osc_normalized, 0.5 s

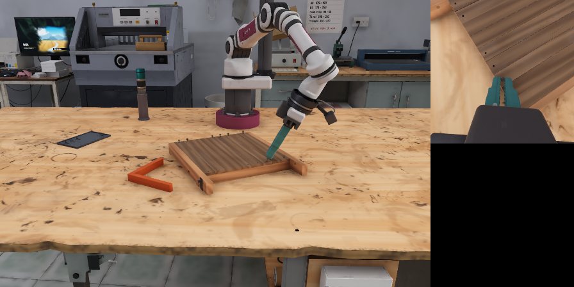R 474 77 58, -13 -43 -89, -98 19 5, 6. Camera 1349 -32 384, -94 -4 -33, -4 100 -1

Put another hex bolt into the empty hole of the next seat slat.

[-0.003, -0.013, -0.027, 0.000, 0.000, 0.000, 0.86]
